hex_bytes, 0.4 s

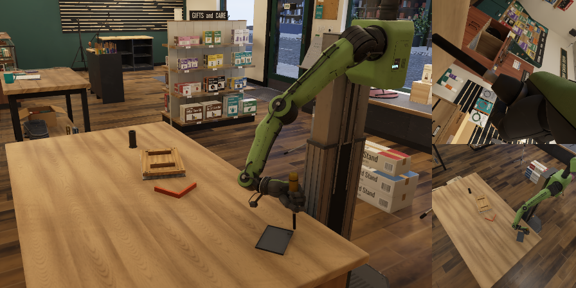R 281 599 1059, 28 7 -96, 96 -8 28, 0, tips 35 65 102, 20 39 66, 6 38 66, -10 36 60. Base. Camera 750, 0 34 94, 100 -1 0

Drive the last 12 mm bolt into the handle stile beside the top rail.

8337BB81183B7A36CCFFF8008008008008008007EF800800800800800800800800
